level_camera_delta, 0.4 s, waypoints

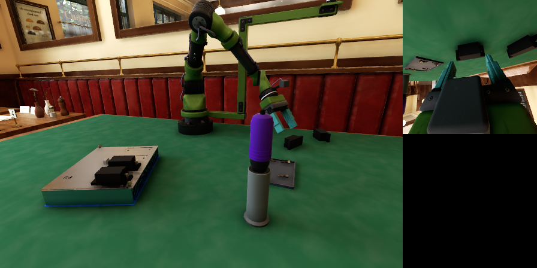R 306 215 703, 37 79 -50, 81 0 59, 72. Camera 283, -1 31 95, 100 4 0

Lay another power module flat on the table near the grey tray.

R509546488
